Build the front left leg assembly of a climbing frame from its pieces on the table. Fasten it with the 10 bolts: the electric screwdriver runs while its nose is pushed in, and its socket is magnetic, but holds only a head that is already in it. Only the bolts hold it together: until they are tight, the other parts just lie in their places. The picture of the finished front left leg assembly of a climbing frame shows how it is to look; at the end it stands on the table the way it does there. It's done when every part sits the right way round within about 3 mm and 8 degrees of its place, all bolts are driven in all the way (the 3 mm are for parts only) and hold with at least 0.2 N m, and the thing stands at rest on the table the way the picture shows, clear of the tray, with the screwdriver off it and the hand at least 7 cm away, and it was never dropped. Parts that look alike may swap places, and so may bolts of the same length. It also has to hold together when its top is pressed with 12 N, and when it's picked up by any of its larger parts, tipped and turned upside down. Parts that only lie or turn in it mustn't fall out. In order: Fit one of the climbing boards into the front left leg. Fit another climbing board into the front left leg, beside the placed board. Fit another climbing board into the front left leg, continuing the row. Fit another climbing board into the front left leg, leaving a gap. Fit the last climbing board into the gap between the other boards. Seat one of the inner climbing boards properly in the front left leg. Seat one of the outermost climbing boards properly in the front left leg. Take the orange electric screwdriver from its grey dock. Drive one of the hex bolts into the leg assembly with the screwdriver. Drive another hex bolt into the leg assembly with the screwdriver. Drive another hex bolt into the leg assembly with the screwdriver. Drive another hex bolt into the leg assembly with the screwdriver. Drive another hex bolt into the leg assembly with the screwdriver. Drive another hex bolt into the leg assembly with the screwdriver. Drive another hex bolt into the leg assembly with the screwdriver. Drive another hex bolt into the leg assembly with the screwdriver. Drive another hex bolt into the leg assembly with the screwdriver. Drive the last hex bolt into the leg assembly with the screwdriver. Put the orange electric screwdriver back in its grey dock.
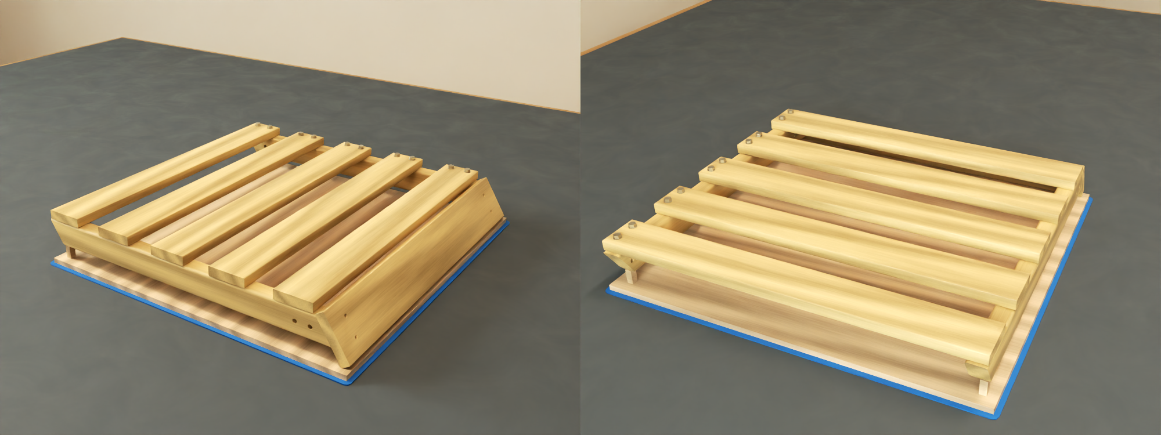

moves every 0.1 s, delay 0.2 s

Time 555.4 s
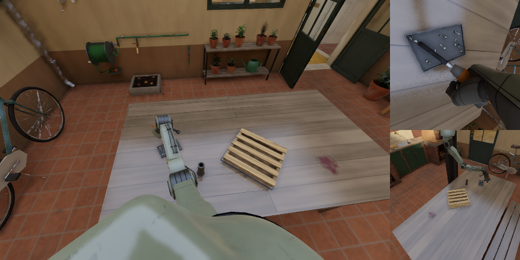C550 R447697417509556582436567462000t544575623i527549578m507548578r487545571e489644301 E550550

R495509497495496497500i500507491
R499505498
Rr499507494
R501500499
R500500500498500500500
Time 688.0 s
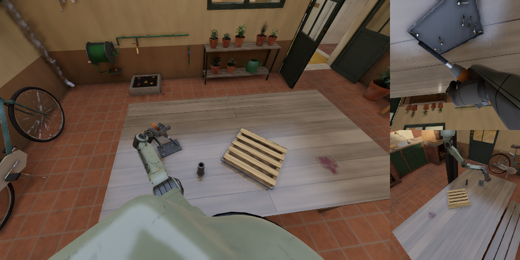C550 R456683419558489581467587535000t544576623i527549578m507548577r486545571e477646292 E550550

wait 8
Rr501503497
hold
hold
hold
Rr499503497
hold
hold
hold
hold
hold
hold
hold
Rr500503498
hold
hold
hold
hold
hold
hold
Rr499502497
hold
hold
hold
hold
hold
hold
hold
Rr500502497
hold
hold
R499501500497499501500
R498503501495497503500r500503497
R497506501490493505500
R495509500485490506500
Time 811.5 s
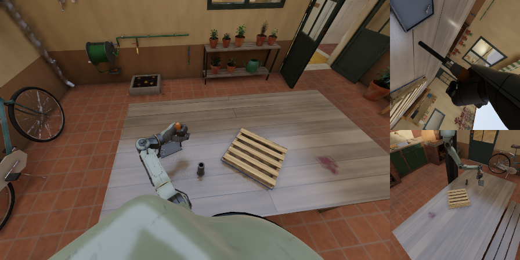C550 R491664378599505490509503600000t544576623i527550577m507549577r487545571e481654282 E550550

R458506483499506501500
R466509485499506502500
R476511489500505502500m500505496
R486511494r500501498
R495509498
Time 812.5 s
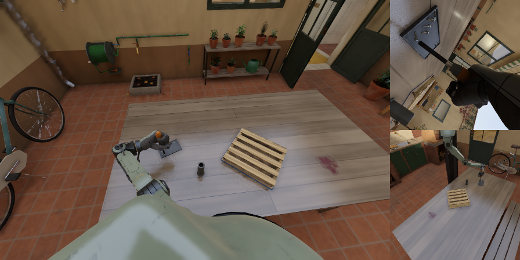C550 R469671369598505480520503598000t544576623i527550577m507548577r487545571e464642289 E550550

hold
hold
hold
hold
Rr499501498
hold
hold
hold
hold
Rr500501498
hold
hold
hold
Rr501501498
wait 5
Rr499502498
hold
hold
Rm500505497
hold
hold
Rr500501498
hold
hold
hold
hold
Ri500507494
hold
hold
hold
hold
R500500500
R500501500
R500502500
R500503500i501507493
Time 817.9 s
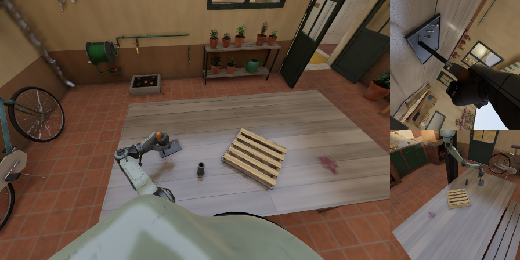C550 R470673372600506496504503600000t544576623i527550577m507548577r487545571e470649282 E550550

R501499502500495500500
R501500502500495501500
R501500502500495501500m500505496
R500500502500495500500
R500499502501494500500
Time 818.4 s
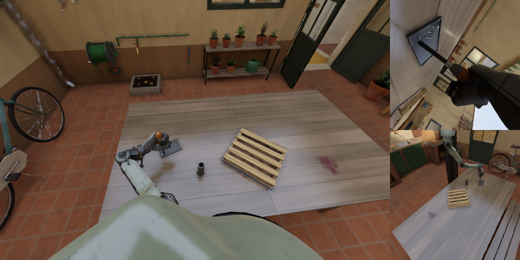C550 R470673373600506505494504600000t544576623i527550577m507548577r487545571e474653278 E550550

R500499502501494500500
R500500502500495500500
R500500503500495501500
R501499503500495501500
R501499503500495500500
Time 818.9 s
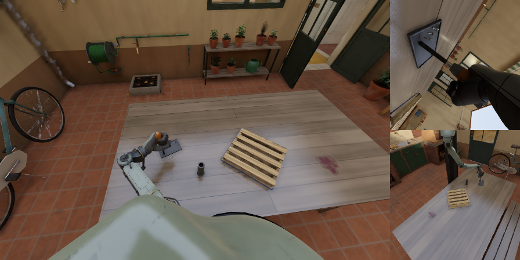C550 R470673375599505514485503599000t544576623i527550577m507548577r487545571e477655275 E550550

R500500502500494500500
R500500502500494501500r501501499
R500500502500494501500
R500500503500494500500
R500500503500494500500
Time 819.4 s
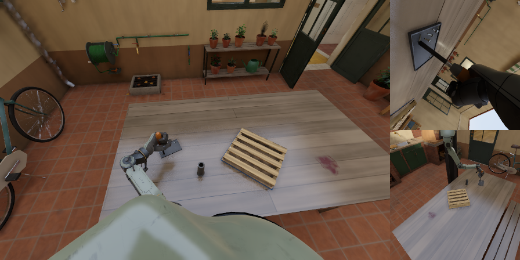C550 R470673377597506524475503597000t544576623i527550577m507548577r487545571e481658271 E550550

R499500503500494500500
R499499502500494500500r499501498
R500499502500494500500
R500500503500494500500m500505497
R499500502500494500500
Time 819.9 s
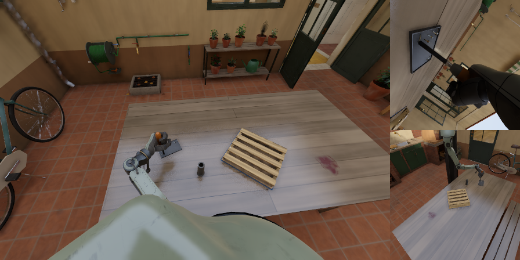C550 R469673379593505536464504593000t544576623i527550577m507548577r487545571e486661267 E550550

R499500502500494501500
R499500502500494501500
R499500502500494500500
R499500503500494500500
R499500503500493500500r500502498
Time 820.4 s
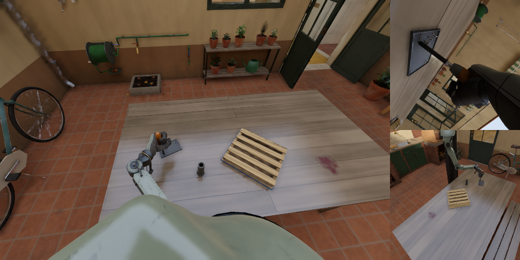C550 R468673381589506545454504589000t544576623i527550577m507548577r487545571e489663264 E550550

R499500503500493500500m499505497
R500500503500493500500
R499500503500493500500
R499500503500493500500
R499500503501493500500
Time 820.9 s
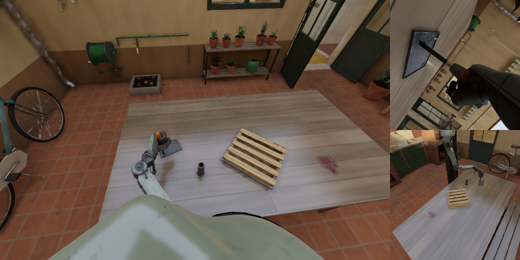C550 R467673384582506557443504582000t544576623i527550577m506548577r487545571e494665260 E550550

R498500503501493500500
R498500503500493500500m500505496
R498500503500493500500r500501498
R498500502500493500500m501505496
R498500502500493500500
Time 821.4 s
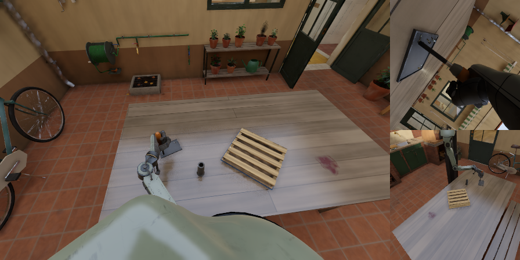C550 R465673386574506567433504574000t544576623i527550577m506548577r487545571e498666257 E550550

R498500502500493500500
R498500502500493500500m500505497
R498500503500493500500
R498501503501492499500
R498501503500492499500
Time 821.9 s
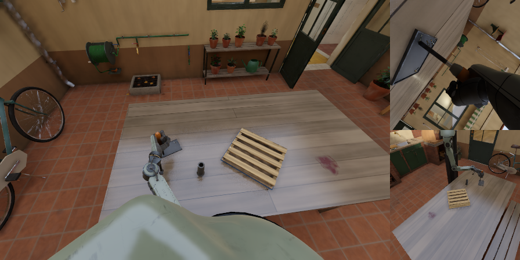C550 R464673387565506575424504565000t544576623i527550577m507548577r487545571e501666254 E550550

R498500503500493500500
R498501502500492500500
R497500501500492500500
R497500502501492499500
R497500503501492499500
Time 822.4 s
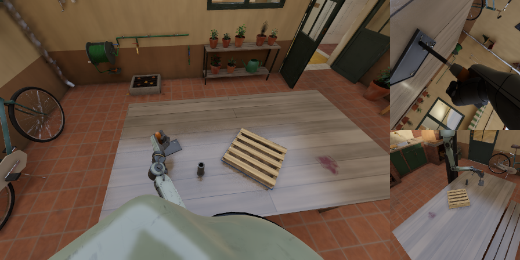C550 R461674389553507585415504553000t544576623i527550577m507548577r487545571e504667251 E550550

R498501503500492500500
R497501503500492500500
R497501503500492499500
R497501502501492499500
R497501502501492500500
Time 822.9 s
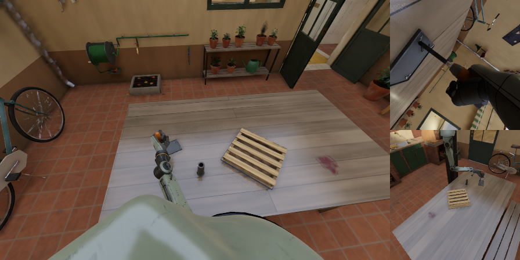C550 R459674391541507591409504541000t544576623i527550577m507548577r487545571e506667250 E550550

R497502502500493500500
R498501502501494500500
hold
R500501500
hold
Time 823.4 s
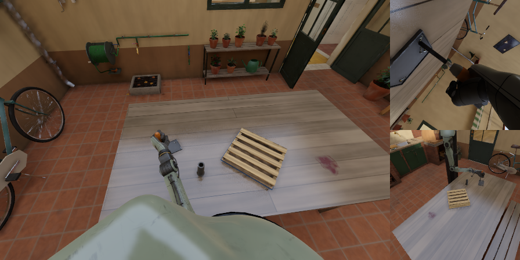C550 R457674392529507596404504528000t544576623i527550577m507548577r487545571e507668250 E550550

hold
hold
hold
Rm499505496
hold
R500501500500500499500r499501498
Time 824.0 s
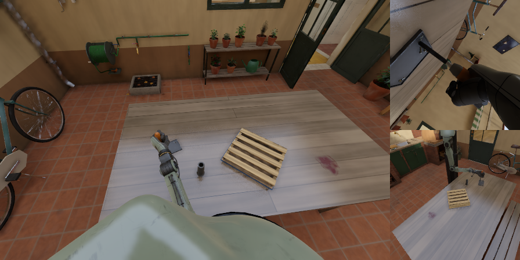C550 R457674392529506596404504528000t544576623i527550577m507548577r487545571e507668250 E550550

R500501499
R500502498500502499500
R501502497500504500500m500505497
R501502496500505500500
R501501496500506500500r500502498
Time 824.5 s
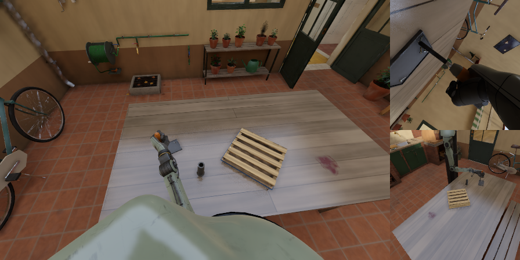C550 R457674391531506595405504531000t544576623i527550577m506548577r486545571e507668250 E550550

R501501497500506500500
R501501497500504500500m501505496r501502498
R501501497500503500500
R500500497500503500500
R500500498
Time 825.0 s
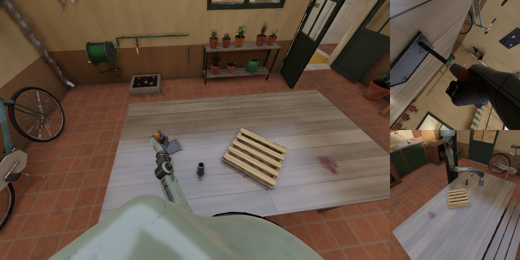C550 R458673389539506592408504539000t544576623i527550577m507548577r487545571e506668249 E550550

R499498499r500501498
R499496499
R499494499
R499495500
Rm499505497
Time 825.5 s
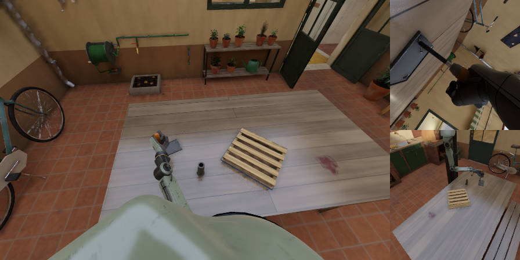C550 R458672389540505591408504540000t544576623i527550577m507548577r487545571e507668249 E550550

hold
R500499500499501500500
Rr499501498
hold
hold
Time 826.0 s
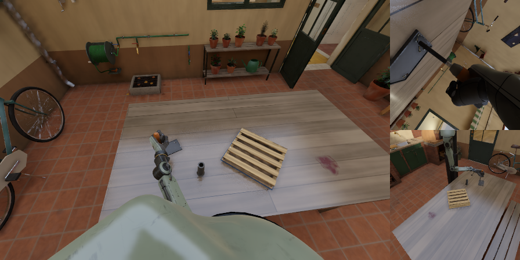C550 R458672389541505591409505541000t544576623i527550577m507548577r487545571e506668249 E550550

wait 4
Rm500505497r500502499
hold
hold
hold
Rm501504496
hold
hold
Rr501501498
hold
hold
Rr500501498
Rm499505497
hold
hold
Rr499501498
hold
hold
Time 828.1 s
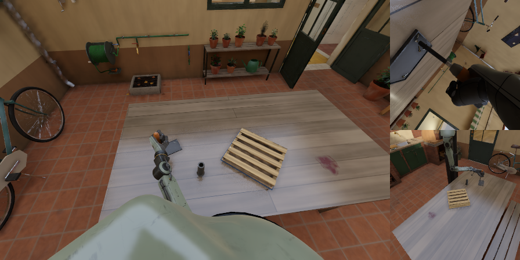C550 R458672389541505591409505541000t544576623i527549577m508548577r487545571e506668249 E550550

hold
hold
Rr500502498
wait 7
Rm501504497
Ri501507492
hold
hold
hold
Ri501507493
Rm499505497
hold
R501500499499501501500
R502500498499504501500
R503499497499509500500
R505498495499515500500r501501498
R507497493499520500500
R507497491500524500500
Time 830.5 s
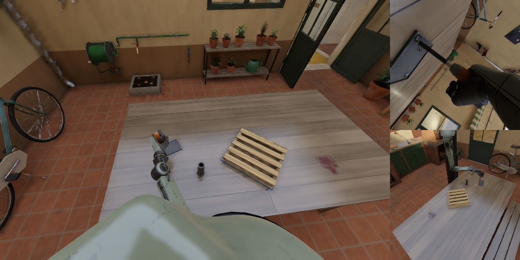C550 R459672388547506588412505547000t544576623i527549577m507548577r487545571e505667250 E550550

R507496490500526500500i500507493r500501498
R506497488499528501500
R505497487499529501500
R503497486499530500500
R502497486499531500500r499501498
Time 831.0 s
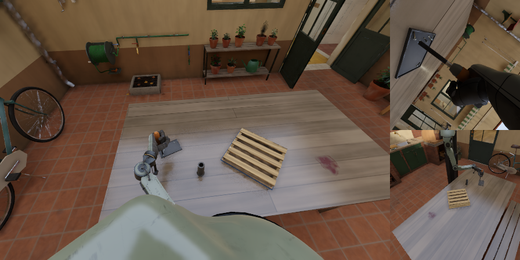C550 R465670382580506559440504580000t544576623i527549577m507548577r487545571e495665258 E550550

R501498487500530501500
R500500489500526501500i501507493
R500501491499519501500m501504497
R500502494499511501500
R500503497499506501500
